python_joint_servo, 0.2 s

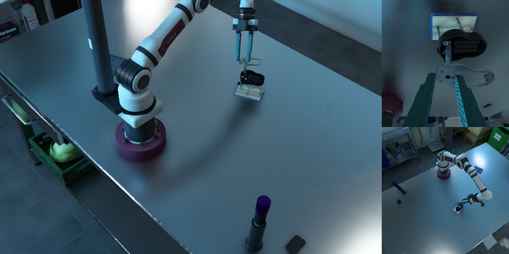R joints -3 57 54 -59 117 126, 442 -56 152, -40 -36 -85, 40 -90 19, 29. Camera -563 -808 1102, 48 49 -73, 72 -70 1
arm.servo_j([-0.056, 0.991, 0.944, -1.022, 2.040, 2.204])
arm.gripper.move(0.029)

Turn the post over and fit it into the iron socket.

arm.servo_j([-0.053, 0.998, 0.936, -1.024, 2.041, 2.201])
arm.gripper.move(0.000)
